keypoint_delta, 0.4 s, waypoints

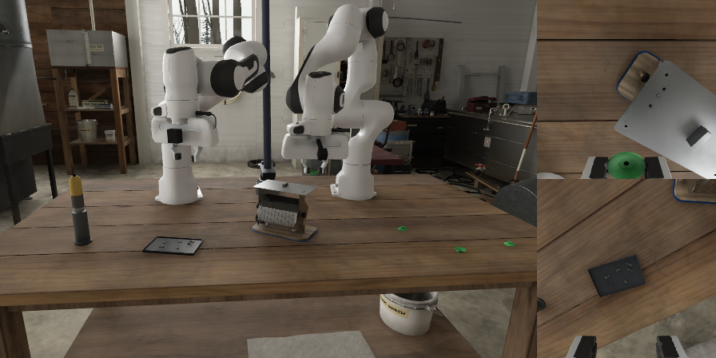R -227 213 1006, 1 100 1, 90 -1 -43, 48. L 142 270 1099, -2 100 0, -100 -2 -9, 29. Camera 473, 0 27 96, 100 -1 0

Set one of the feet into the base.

R502510501500499494493500499 L499510500512500501493498499
